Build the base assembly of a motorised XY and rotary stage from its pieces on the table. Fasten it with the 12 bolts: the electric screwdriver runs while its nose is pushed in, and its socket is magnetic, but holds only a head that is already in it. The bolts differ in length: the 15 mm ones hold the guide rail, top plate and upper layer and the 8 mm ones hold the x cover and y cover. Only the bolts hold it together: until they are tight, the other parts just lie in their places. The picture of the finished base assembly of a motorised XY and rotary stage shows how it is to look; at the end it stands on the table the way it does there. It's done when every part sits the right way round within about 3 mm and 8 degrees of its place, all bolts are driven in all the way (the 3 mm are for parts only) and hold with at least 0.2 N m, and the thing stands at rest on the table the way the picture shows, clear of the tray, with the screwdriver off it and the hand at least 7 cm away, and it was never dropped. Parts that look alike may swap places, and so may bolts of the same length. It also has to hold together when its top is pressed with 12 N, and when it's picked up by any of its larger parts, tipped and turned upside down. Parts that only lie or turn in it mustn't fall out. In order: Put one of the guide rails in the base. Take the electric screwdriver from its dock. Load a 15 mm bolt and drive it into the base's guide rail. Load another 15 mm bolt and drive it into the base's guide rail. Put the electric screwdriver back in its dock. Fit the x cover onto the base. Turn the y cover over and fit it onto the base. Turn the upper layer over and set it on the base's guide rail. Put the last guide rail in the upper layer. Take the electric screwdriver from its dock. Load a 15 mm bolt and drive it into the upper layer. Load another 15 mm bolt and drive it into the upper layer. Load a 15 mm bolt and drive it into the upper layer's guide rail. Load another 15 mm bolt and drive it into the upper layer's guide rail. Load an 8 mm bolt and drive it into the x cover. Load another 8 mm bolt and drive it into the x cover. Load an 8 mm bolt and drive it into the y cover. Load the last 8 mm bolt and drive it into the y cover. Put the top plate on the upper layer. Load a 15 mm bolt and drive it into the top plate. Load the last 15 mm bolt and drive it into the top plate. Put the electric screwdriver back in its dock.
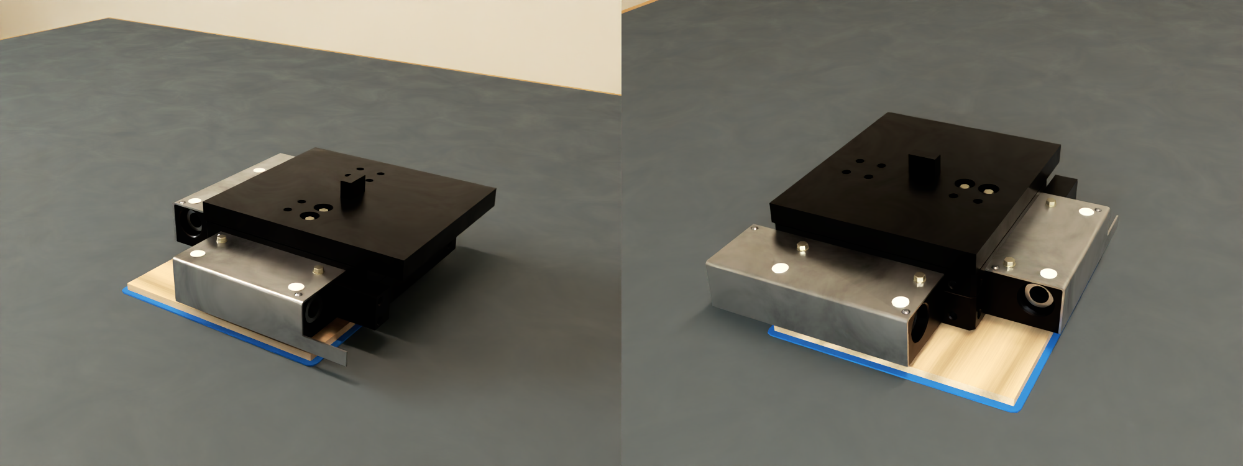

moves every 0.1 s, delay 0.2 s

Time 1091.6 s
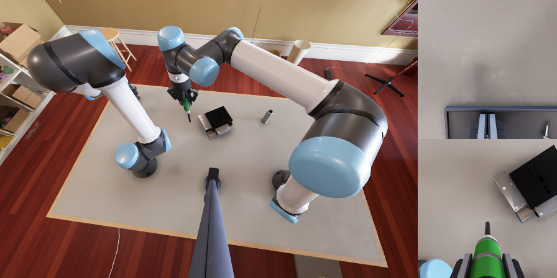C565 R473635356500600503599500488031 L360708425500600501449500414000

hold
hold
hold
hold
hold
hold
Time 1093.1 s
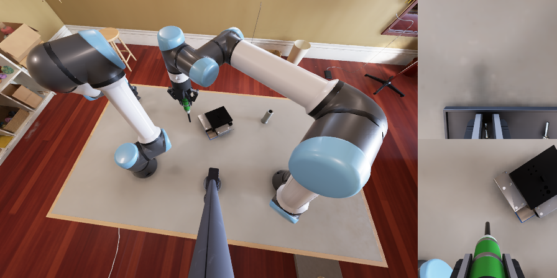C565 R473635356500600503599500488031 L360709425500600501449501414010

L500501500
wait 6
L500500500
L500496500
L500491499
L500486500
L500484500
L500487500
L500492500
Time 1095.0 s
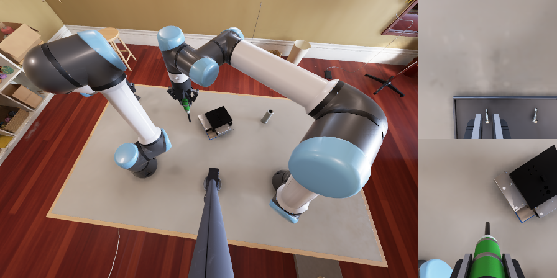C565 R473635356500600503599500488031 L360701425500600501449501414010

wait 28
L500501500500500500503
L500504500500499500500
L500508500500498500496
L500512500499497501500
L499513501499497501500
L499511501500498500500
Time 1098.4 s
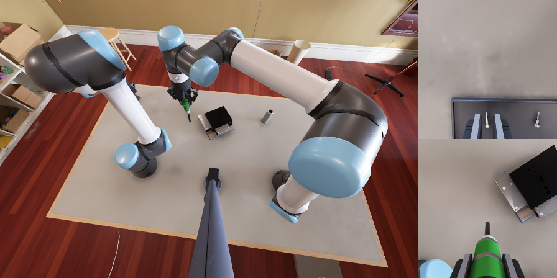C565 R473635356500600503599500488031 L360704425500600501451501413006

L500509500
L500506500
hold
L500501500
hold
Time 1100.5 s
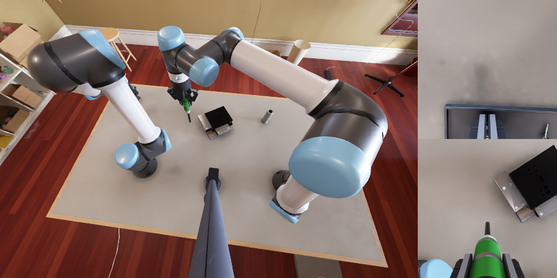C565 R473635356500600503599500488031 L360709425500600500453500411002

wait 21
R500500501 L500500499
R500503501 L500498499
R500507500 L500494500
R500511500 L500486500
R500513500 L501480500500499500500
R500513500 L505476498499497498500
R501510500 L512479493497493496500
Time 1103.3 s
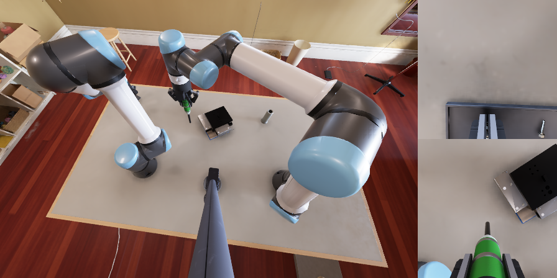C565 R473638356500600503599500488031 L360706425500600500453500412002

R501507500 L522486487494486493500
R500503500 L530494482491480490500
L535498479489478489500
L537498478487477490500
R500500500 L537498478486476491500
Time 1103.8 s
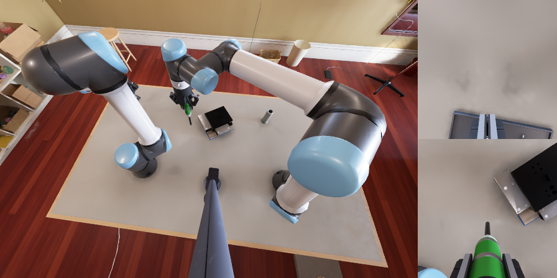C565 R473643356500600503599500488031 L369697420510599493472496404002

L538498478484475491500
L538499477482476492500
L538500477481477493500
L539500477480477495500
L539499477478476496500
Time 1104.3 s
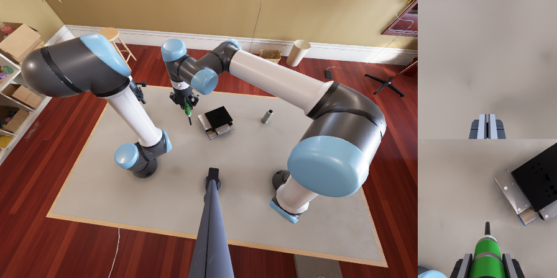C565 R473643356500600503599500488031 L389696408532592477514472405002

L539498477477477497500
L537498477477478498500
L537498476475479499500
L537499476473479500500
L537499476473480501500
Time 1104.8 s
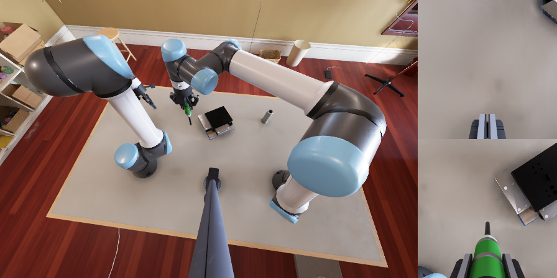C565 R473643356500600503599500488031 L410695395550577462546438437002

L536498477472481503500
L537498478471482504500
L538499478470483505500
L537499477470484506500
L537499477469484506500
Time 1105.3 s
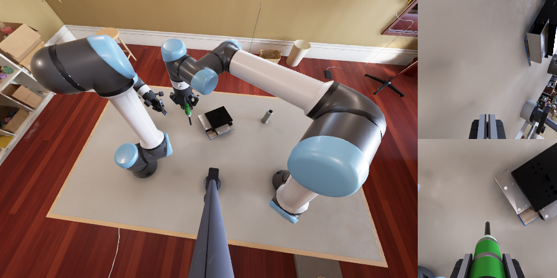C565 R473643356500600503599500488031 L430694383564557448563423494002

L537498477468485507500
L536498477468487509500
L537498478467488510500
L536498480467489510500
L534498479468490510500
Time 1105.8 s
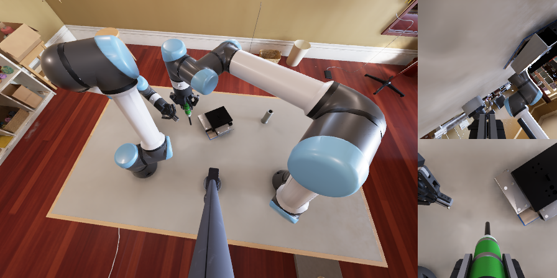C565 R473643356500600503599500488031 L450693370573534441567447553002

L531497480471492509500
L526497484479494507500
L518497489488496504500
L511497493494498502500
L506498497
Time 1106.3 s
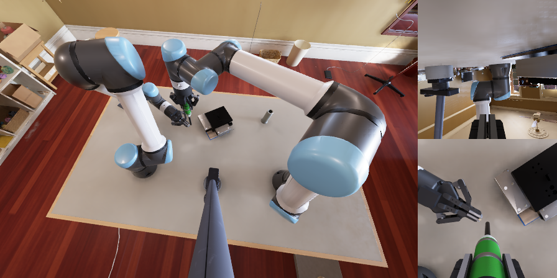C565 R473643356500600503599500488031 L468692360579515440561495579002

hold
L500499500
hold
L500500500
hold
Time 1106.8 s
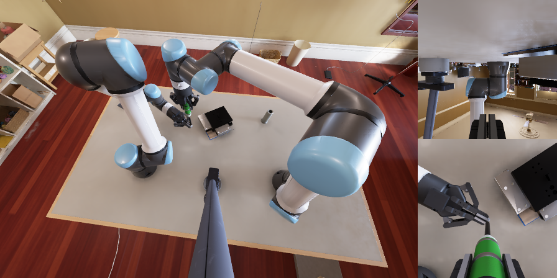C565 R473643356500600503599500488031 L471691358579513441560500580002

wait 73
R500502500
R499505500
R499506499
R500505499
R500504500
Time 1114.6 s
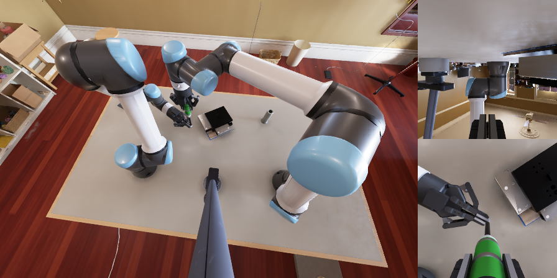C565 R473645356500600503599500488031 L471691358579513441560500580002

R500504500
R500506500
R501507500
R501506500
R501505500
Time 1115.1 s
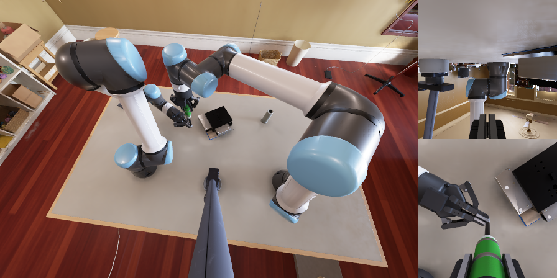C565 R473647356500600503599501488031 L471691358579514441560500580002

hold
R500502500
R500501500
R500500500
hold
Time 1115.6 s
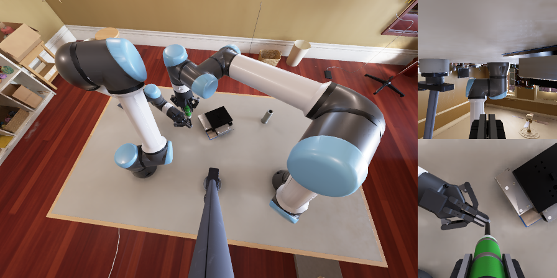C565 R473647356500600503599501488031 L471691358579514441560500580002

hold
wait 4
R500501500 L500500500500500499506
R500500500
R500499500 L500500500
R500497500
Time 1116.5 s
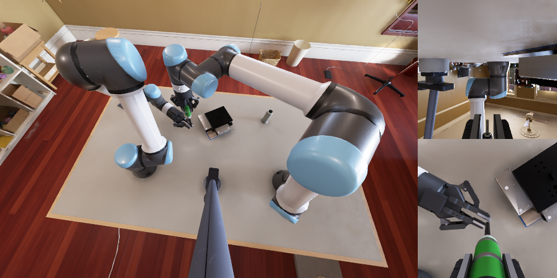C565 R473647356500600503599500488031 L471691358579513441560499580011

R500496500
R500493500
R500489500
R500487500
R500490500
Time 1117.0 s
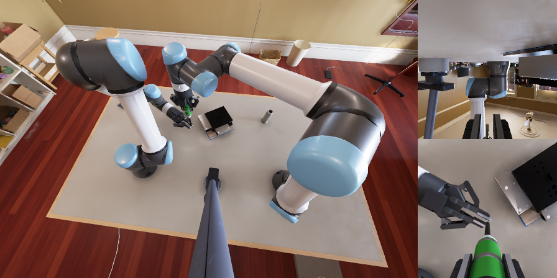C565 R473645356500600503599500488031 L471691358579513441560499580012

R500495500
hold
hold
hold
hold
hold
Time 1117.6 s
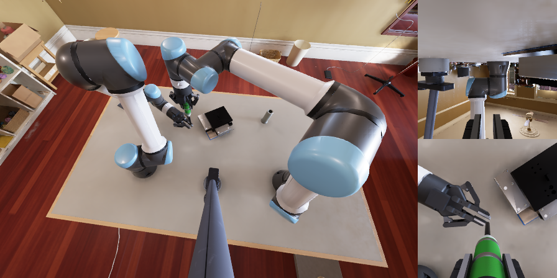C565 R473642356500600503599500488031 L471691358579513441560499580012

hold
hold
hold
hold
hold
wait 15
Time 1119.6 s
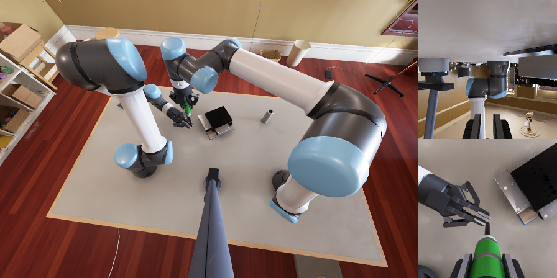C565 R473642356500600503599500488031 L471691358579513441560499580012

hold
hold
hold
hold
hold
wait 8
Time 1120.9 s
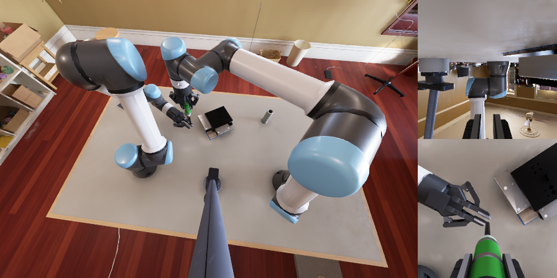C565 R473642356500600503599500488031 L471691358579513441560499580012

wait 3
R501499500
R505498501 L500500499
R512495503
R523492507
R535489510
R542489512
R544490512
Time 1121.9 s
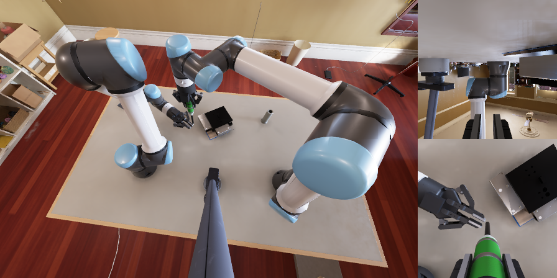C565 R479640358500600503599501488031 L471691358579513441560499580012

R545497512 L498500502
R546506511 L494499505501500500497
R545514511 L484499510505501498500
R543517511 L474499515512502496500
R536519509 L468501517520504493500
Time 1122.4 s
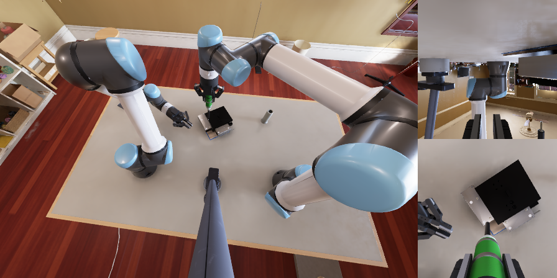C565 R503639364499600503599501488031 L470691359579513441560499580011

R526519507 L466503517528507491500
R516518504 L464504516533509489500
R507514501 L464504515534510489500
R502510500 L463505516534511490500
R500505500 L462506516533512492500
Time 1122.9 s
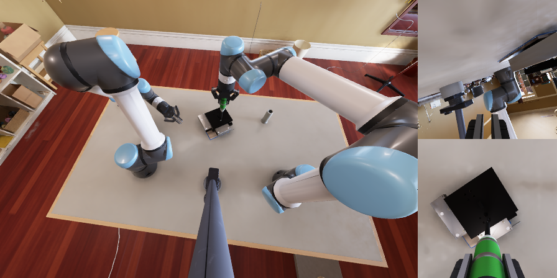C565 R520649369500600503599501488031 L453692367577527442563459566008

R500502500 L462505516532514493500
L463504517532515493500
L464504517531516494500
L463504517531517495500
L463505517529517496500
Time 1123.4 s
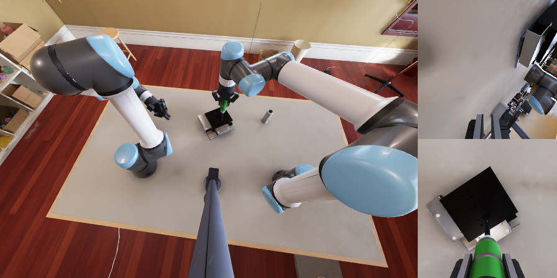C565 R521652369500600503599500488031 L432694376571549448563423513008

L461505517529518497500
L462505517528519499500
L461504518527520500500
L461504517525521501500
L461504516525522502500
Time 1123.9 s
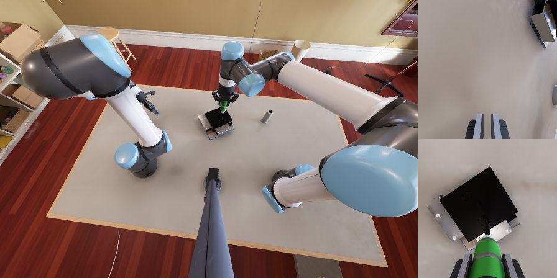C565 R521652369500600503599500488031 L412697385560570460551429452008

L462504517524523503500
L463503517522523505500
L463503518521523506500
L464503518519523507500
L463504518518524508500
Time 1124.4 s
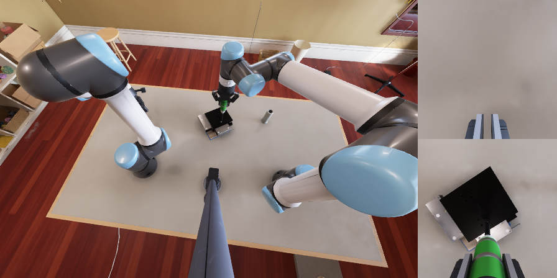C565 R521652369500600503599500488031 L391699394543586474523461411008

L463505518516524509500
L461505517515524510500
L460504516513524511500
L462504516512524512500
L465504516510523512500
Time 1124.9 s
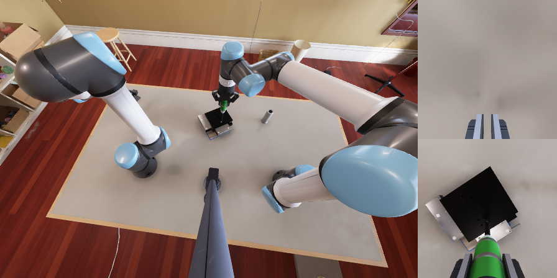C565 R521652369500600503599500488031 L370701404522597488483492402008

L472503512507518510500
L480502509505513508500
L490501505503507505500
L497501502
hold
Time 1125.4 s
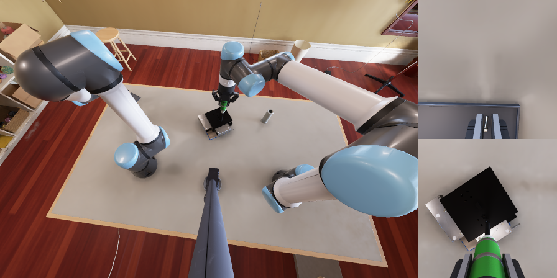C565 R521652369500600503599500488031 L353702411502600499450500414008

hold
L500500500
hold
hold
hold
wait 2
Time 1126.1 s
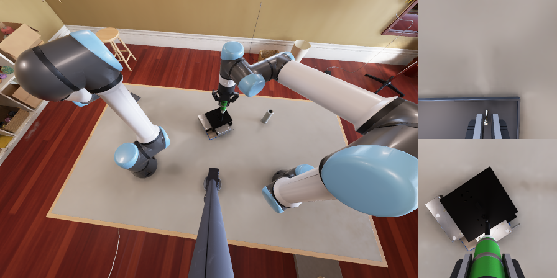C565 R521652369500600503599500488031 L352702411500600500448500415008

hold
hold
hold
hold
hold
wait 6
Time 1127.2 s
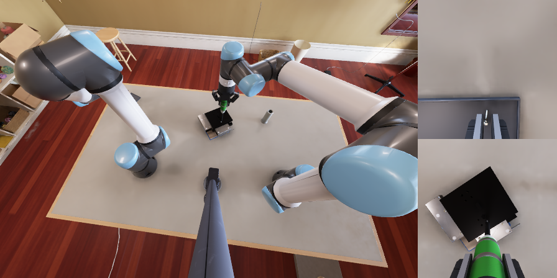C565 R521652369500600503599500488031 L352702411500600500448500415008

hold
hold
hold
hold
hold
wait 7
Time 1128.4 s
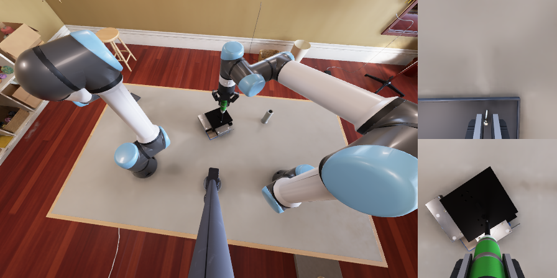C565 R521652369500600503599500488031 L352702411500600500448500415008

hold
hold
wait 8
R499499501
R499499502
hold
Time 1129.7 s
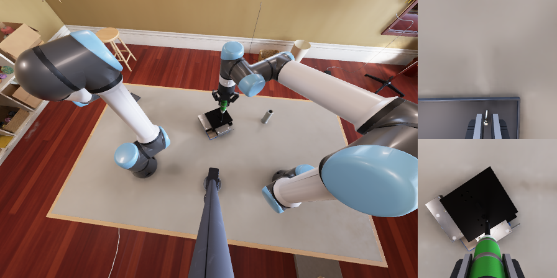C565 R521652369500600503599500488031 L352702411500600500448500415008

hold
hold
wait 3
R500501500
R500504500
R500505500
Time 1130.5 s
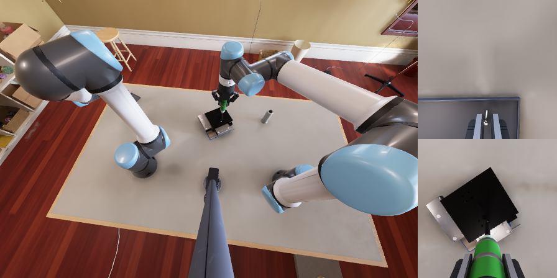C565 R520652370500600503599500488031 L352702411500600500448500415008

R500505501
R500505501
R500505501
R500504500
R500504500
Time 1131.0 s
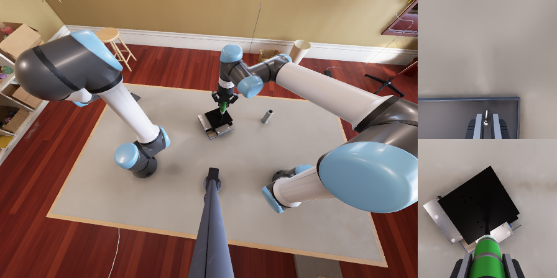C565 R520655370500600502599500488031 L352702411500600500448500415008

R500505500501500500500
hold
hold
R500504500
hold
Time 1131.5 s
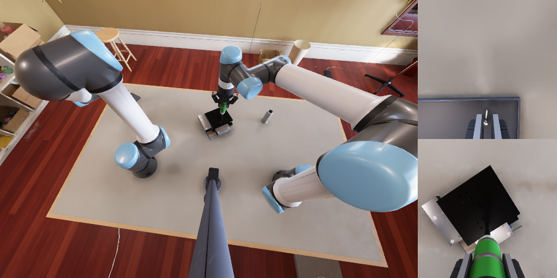C565 R521656370500600503599500488031 L352702411500600500448500415008

R500504501
R500505501
hold
R500504500
hold
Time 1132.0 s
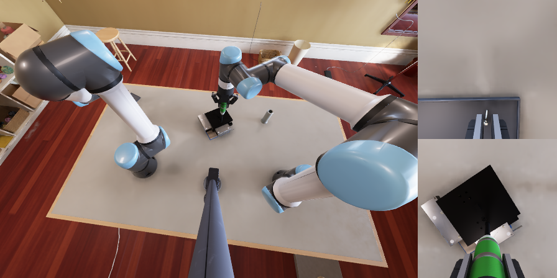C565 R521657370501600502599500488031 L352702411500600500448500415008

hold
hold
hold
hold
hold
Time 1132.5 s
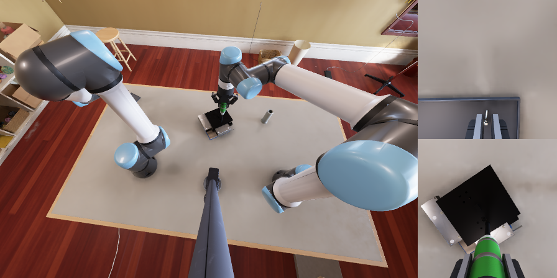C565 R520657370501600502599500488031 L352702411500600500448500415008

R500504500
R500505500
hold
R500505501
hold
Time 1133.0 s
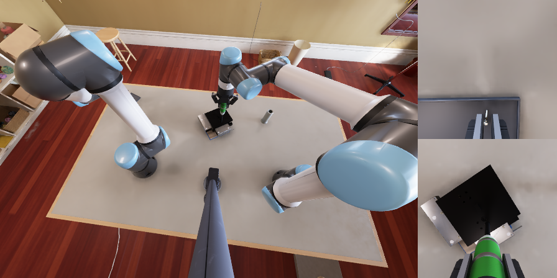C565 R520657370501600502599500488031 L352702411500600500448500415008

hold
R500505500
hold
R500505500
hold
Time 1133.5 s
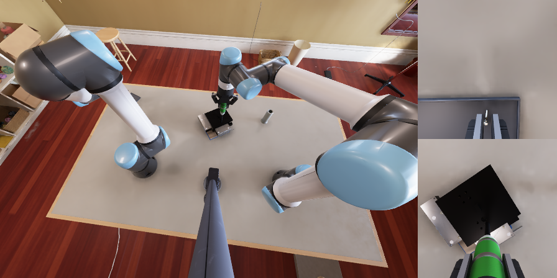C565 R520658370501600502599500488031 L352702411500600500448500415008

hold
R500505500
hold
R500506501
hold
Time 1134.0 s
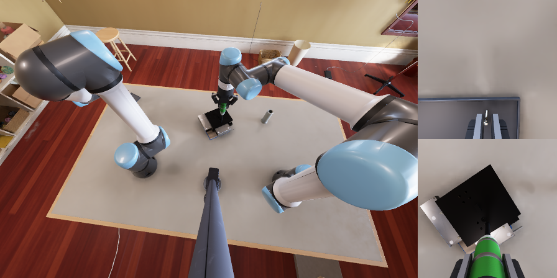C565 R520658370501600502599500488031 L352702411500600500448500415008

R500505500
hold
R500505500
hold
hold
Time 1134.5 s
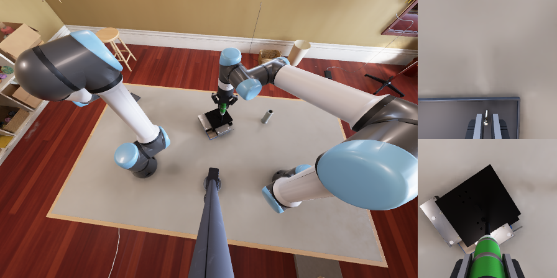C565 R520658370501600502599500488031 L352702411500600500448500415008

hold
hold
hold
hold
R500505501
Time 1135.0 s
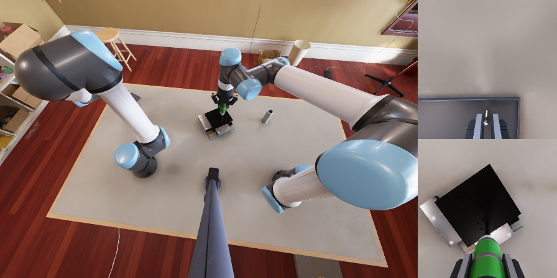C565 R520658370501600502599500488031 L352702411500600500448500415008

hold
hold
R500506500
hold
R500505500
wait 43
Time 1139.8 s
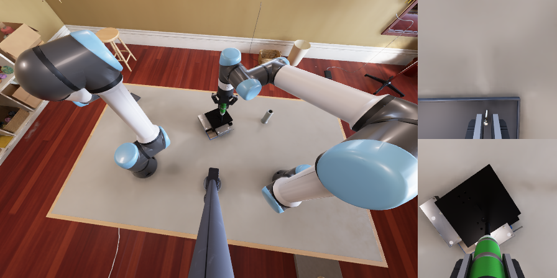C565 R520658370501600502599500488031 L352702411500600500448500415008

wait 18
R500504500 L500501500500501500500
R500501500 L500504500500502500500
R500496501 L500507500500503500500
R501491500 L499510500500503500500
R499484500 L499510500500503500500
R493474498 L500509500500502500500
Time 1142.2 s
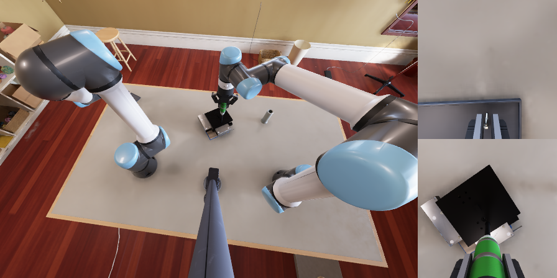C565 R521657370500600502599500488031 L352705411500600500445500416008

R485472496 L500508500
R472477494 L500506500
R460482492 L501503500
R454485490500500500500
R452486489
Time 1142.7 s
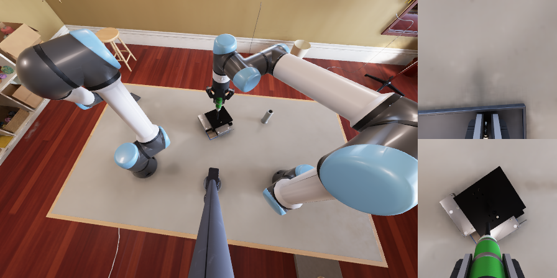C565 R511645368500600504599500488031 L352709411500600500443500418008

R450487486501500501500
R452488485
R454488484
R459490485
R469493489
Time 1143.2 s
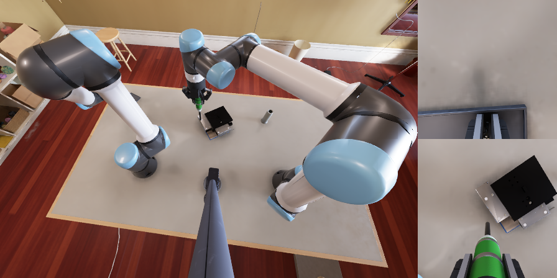C565 R485638361501600505599500488031 L352709411500600500443500418008

R481496493
R492498497 L500501501
R498499499
hold
hold
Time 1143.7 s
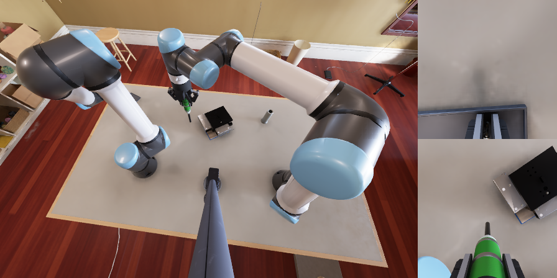C565 R474635356500600504599500488031 L352709412500600500443500418008

L500501500
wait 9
L500501500500501500497
hold
hold
hold
hold
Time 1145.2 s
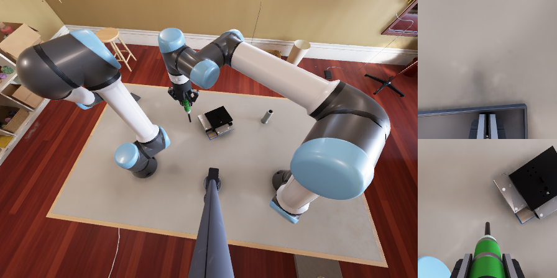C565 R474635356500600504599501488031 L352709412500600500442500418002

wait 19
R499500500 L500500500
R499503500 L500497500
R499507500 L500492500
R499511500 L500483500
R499512500 L503477499500498499500
R500511500 L508476497499495497500
